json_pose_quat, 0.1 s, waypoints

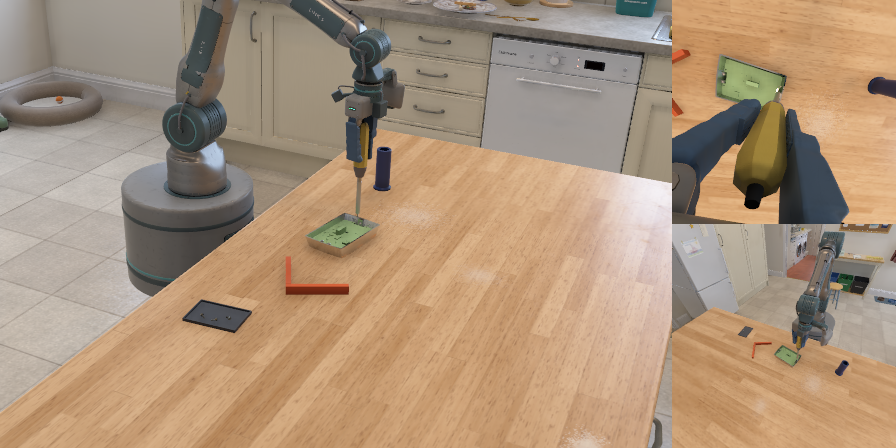R 488 18 194, -1 0 -100, 17 99 0, 30. Base. Camera 1198 -1686 914, -37 82 -44, 90 43 3
{"arm": {"position": [0.488, 0.018, 0.194], "rotation": [0.007, -0.084, -0.996, -0.001], "gripper": 0.030}, "base": [0.000, 0.000, 0.000]}

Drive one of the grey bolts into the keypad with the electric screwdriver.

{"arm": {"position": [0.477, 0.019, 0.185], "rotation": [0.004, -0.091, -0.996, 0.001], "gripper": 0.021}, "base": [0.000, 0.001, 0.000]}
